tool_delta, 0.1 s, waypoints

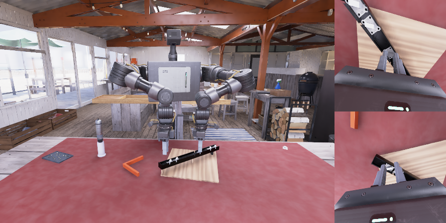R -10 421 865, 0 100 0, 21 0 98, 23. L 186 456 961, 0 100 0, -21 0 -98, 17. Base. Camera 527, 0 24 97, 100 0 0

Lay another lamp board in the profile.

L500500500500500500506 B500500500
